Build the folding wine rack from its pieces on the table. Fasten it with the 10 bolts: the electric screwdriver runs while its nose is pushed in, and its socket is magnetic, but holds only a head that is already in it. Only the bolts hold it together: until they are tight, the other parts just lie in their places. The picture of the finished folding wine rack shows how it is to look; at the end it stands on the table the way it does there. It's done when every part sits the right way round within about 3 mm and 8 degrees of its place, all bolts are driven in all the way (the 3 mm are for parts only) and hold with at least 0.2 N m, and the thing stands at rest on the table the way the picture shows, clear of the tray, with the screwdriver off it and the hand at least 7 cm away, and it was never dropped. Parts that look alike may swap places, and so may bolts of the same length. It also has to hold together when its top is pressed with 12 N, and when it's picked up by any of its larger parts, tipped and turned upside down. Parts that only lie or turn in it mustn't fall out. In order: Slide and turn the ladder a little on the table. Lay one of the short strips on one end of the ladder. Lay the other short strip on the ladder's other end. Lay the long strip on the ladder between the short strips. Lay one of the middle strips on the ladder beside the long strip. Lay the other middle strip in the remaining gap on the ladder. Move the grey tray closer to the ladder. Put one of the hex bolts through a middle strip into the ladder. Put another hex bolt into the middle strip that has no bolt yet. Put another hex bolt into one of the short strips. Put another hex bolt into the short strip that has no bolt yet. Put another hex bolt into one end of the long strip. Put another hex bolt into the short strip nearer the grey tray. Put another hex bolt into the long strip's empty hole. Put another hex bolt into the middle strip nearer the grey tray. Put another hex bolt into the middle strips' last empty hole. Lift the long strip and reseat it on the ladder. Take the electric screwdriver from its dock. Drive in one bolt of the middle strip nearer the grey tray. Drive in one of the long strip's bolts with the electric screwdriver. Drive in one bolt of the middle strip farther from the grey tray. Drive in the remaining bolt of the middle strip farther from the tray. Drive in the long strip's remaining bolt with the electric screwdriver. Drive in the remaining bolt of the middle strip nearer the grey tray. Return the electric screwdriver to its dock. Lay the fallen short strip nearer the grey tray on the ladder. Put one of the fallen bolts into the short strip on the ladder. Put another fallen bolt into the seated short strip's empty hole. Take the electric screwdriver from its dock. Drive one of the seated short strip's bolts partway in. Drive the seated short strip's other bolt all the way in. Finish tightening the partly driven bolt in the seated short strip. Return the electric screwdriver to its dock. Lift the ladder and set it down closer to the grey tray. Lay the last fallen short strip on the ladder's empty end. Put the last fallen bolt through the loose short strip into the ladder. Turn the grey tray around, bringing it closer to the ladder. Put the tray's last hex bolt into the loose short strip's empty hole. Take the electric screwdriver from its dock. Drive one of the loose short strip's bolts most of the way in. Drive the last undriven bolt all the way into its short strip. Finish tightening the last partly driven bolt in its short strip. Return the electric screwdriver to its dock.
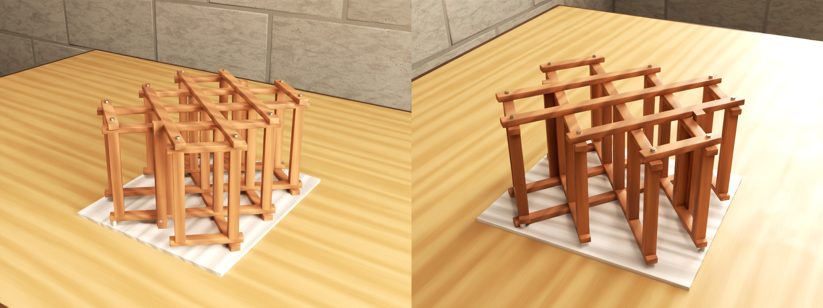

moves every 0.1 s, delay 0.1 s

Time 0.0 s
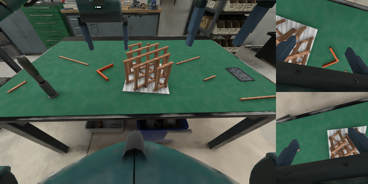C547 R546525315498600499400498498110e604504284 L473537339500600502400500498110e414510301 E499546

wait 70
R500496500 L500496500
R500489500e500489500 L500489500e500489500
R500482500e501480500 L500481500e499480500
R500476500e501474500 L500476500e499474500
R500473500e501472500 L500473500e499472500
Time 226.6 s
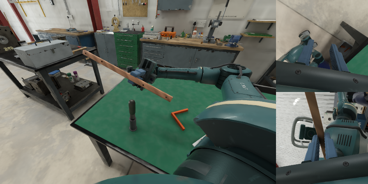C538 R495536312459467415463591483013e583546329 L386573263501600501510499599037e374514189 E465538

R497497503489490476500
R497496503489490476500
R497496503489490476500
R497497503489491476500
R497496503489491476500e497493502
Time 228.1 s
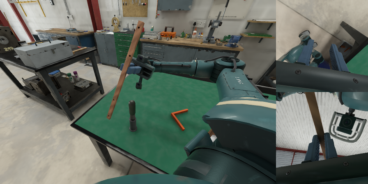C538 R488530318462466414586521454013e578541332 L386574263501600501510499599037e374514189 E465538

R497497503489490476500 Le500503500
R497496503489490476500e496491502
R497497503489491476500 Le501503500
R497496503489491476500e496491501
R497497503489491476500
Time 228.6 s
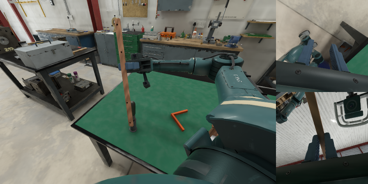C538 R486529320462465414592472471013e576538333 L386574264501600501510499599037e374515190 E465538

R497494502490491478500
R497497502491492480500
R498498502493494486500
R499499501496497492500
hold
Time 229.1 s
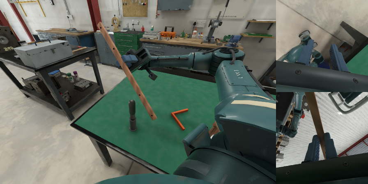C538 R484526321462464415577437492013e574534334 L386573263501600501510499599037e374514189 E465538

R500500500500500499500
R500500500
hold
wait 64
R501500501501500501500
R502500502504501504500
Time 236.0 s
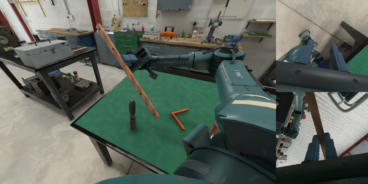C538 R484526321461464415575435493013e574533334 L386573263501600501510499599037e374514189 E465538

R504501504509503508500
R507502506514505513500
R509502509517506516500
R510503510519506518500
R510503510520505519500
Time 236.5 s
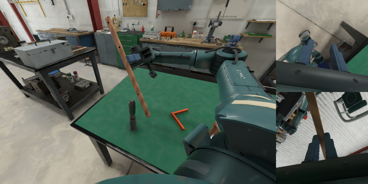C538 R488527324461476411585455474013e575533333 L386573263501600501510499599037e374514189 E465538

R510503511521505519500
R509503511521503519500e502495499
R509502511521502519500 Le500500500
R510503510521501519500e500496499
R510503510520500519500
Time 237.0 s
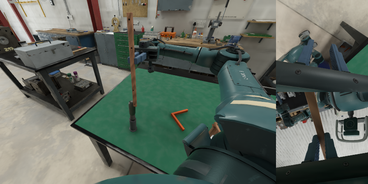C538 R493529329460495409591496460013e576534333 L386574263501600501510499599037e374514189 E465538

R510501510520499519500
R509503510520498519500
R509506509520496519500
R507509508521495519500
R505512506521495519500
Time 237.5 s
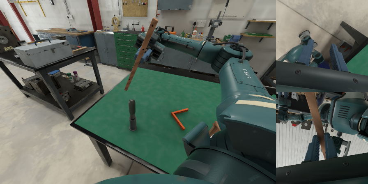C538 R499529335460518410584546472013e576531333 L386572263501600501510499599037e375514189 E465538

R504515504520494519500
R504517504520493519500e502499499
R503517504520492518500
R503516504520491518500
R503516504520490517500
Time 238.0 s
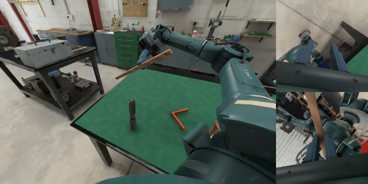C538 R501537336461536415567574501013e577531332 L386572263501600501510499599037e375514189 E465538

R503516504520489517500
R502517503520488517500
R502517503519487516500
R503516504519486515500
R504516505519485515500
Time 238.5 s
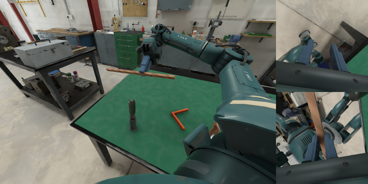C538 R503547338465556425534583545013e577533332 L386572263501600501510499599037e375514189 E465538

R503516504519484515500
R503517504519483514500
R503517504518482514500e504500498
R503516504517482513500
R503516505517481512500
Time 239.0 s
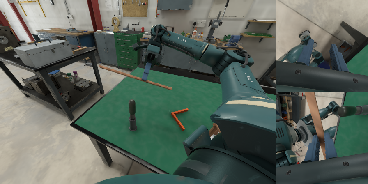C538 R505557340469571436495565575013e579535332 L386573263501600501510499599037e375514189 E465538

R504516505517480511500
R504516505517480511500
R504516505517479511500
R504515505516478510500
R503515505515478508500
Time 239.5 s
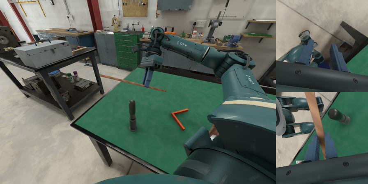C538 R508566343475583450454535582013e580537331 L386573263501600501510499599037e374514189 E465538

R503516505515478507500
R503516505515477507500
R504515505515476506500
R504514505514476505500
R504515505514476504500e504499498
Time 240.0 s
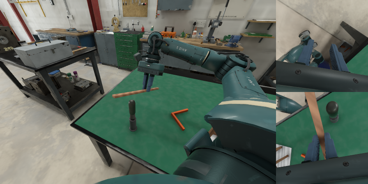C538 R510574346482592466420507560013e582538330 L386573263501600501510499599037e374514189 E465538

R504515505513475503500
R504515505513475503500
R504515505512475502500
R504514505512474501500
R504514505512474499500
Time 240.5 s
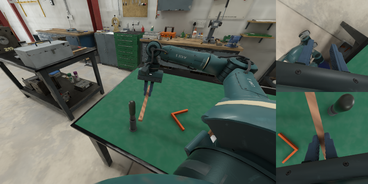C538 R512583350489598482402493518013e583540329 L386574263501600501510499599037e374514189 E465538

R503514504511474498500
R503513504510476498500
R502511504508479498500
R502508503505486498500
R501504502503492499500
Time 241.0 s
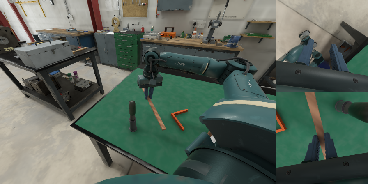C538 R513590352497600496403496477013e584542329 L386574263501600501510499599037e374514189 E465538

R500502501502496499500
hold
R500500499500500500500
hold
hold
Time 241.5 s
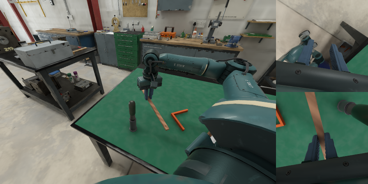C538 R513591353499600499405498469013e584542329 L386574263501600501510499599037e374514189 E465538

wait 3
B498499497
B491495485
B481490468
B471484451
B464481441
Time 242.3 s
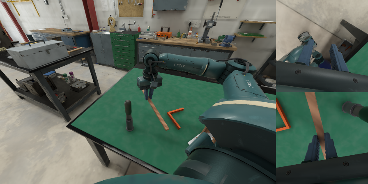C538 R513591353499600499405498469013e584542329 L386575263502600501510499599037e375514189 E465538

R501500500 B462481439
B466483445
B474487457
B485492474
B495496489
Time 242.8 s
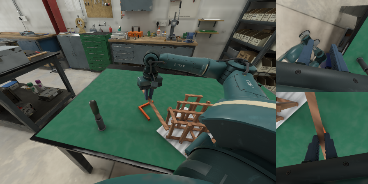C538 R513591353498600499405498469013e583542329 L386574263501600501510499599037e374514190 E465538

B498494490
B495486479
B490478465
B487472455
B485469451
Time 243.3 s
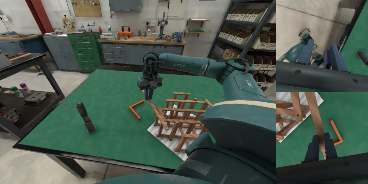C538 R513591353499600499405498469013e584542329 L386574263502600501510499599037e375515190 E465538

B485469451
B486471453
B488475460
B491481470
B495490484
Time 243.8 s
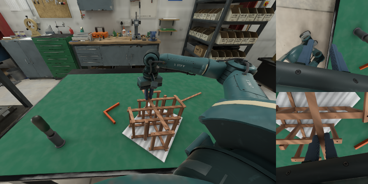C538 R513591353498600499405498469013e584542329 L386574263501600500510499599037e374514189 E465538

hold
hold
hold
hold
hold
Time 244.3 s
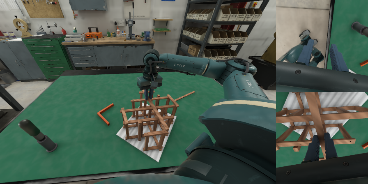C538 R513591353498600499405498469013e584542329 L386574263501600501510499599037e375514190 E465538

hold
hold
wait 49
R500501500
R500503500
R500507500
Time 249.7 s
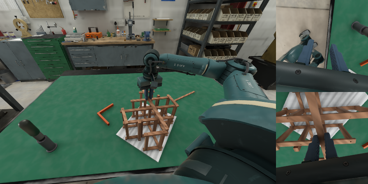C538 R513591353498600499405498469013e584542329 L386574263501600501510499599037e374514189 E465538

R499511501
R499514501
R500514500501500500500
R500511500
R500508500
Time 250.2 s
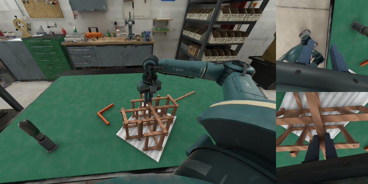C538 R513597353498600499405498469013e584544329 L386574263501600501510499599037e374514189 E465538

R500505500
hold
R501501500
hold
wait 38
R500501500500500500521
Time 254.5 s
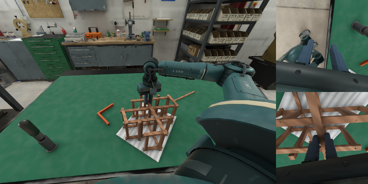C538 R513599353498600499405498469013e584544329 L386574263501600501510499599037e374514189 E465538

hold
hold
hold
hold
hold
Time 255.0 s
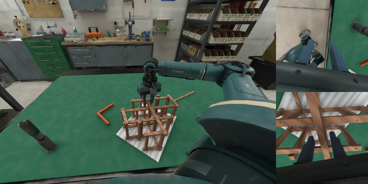C538 R513599353498600499405498469034e584544329 L386574263501600501510499599037e374514189 E465538

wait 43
R500499500
R500497500
R500493500
R500487500
R500482501
R500480500
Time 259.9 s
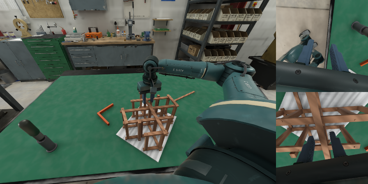C538 R513596353498600499405498469034e584544329 L386574263501600501510499599037e374514189 E465538

R500482500
R500486500
R500492500
hold
hold
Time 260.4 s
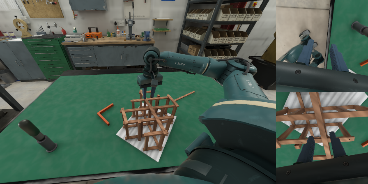C538 R513588353498600499405498469034e584542329 L386574263501600501510499599037e374514189 E465538

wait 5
B499499500
B497494500
B493487500
R501500500 B488479500
B484473500
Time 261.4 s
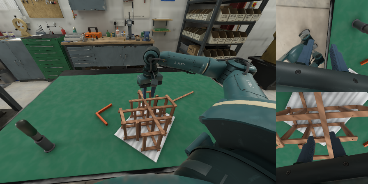C538 R513588353498600499405498469034e584542329 L386574263502600501510499599037e375514190 E465538

B482469500
B481467500
B481468500
B482470500
B485474500
